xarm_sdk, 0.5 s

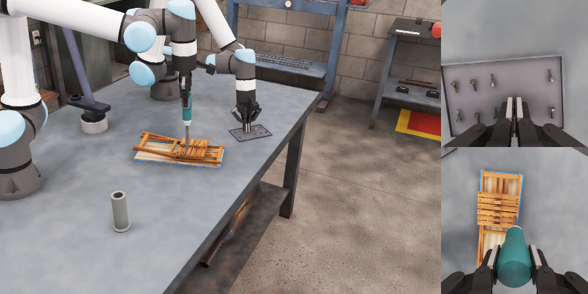R 455 -44 247, 2 3 -100, 43 -90 -2, 34. L 542 270 30, 15 -14 -98, -68 -73 0, 2. Camera 1077 -1069 772, -38 78 -51, 89 45 3
right.set_servo_cartesian([454.6, -44.0, 247.0, -179.1, -2.0, 25.4])
right.set_gripper_position(336)
left.set_servo_cartesian([542.1, 269.8, 29.9, -179.8, -11.9, -43.0])
left.set_gripper_position(18)

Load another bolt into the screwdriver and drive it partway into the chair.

right.set_servo_cartesian([455.6, -43.2, 239.2, -179.1, -2.0, 25.3])
right.set_gripper_position(0)
left.set_servo_cartesian([542.0, 269.9, 27.9, -179.8, -11.9, -43.0])
left.set_gripper_position(0)
